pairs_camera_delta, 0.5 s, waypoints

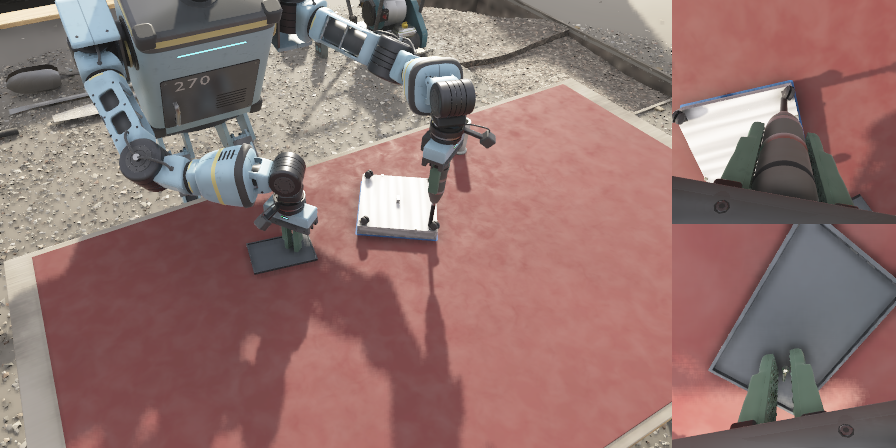R -100 47 1233, 0 72 70, -90 -30 31, 13. L 224 -92 1166, 0 72 69, -53 59 -61, 36. Base. Camera 909, 1 -72 -70

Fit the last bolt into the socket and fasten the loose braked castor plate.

R: position x=+5 y=-11 z=-1 | L: position x=+1 y=+4 z=+4 rotation rx=+0.0 ry=+0.0 rz=-0.1 grip=-36 | base forward=+0 left=+0 turn_left=+0.0
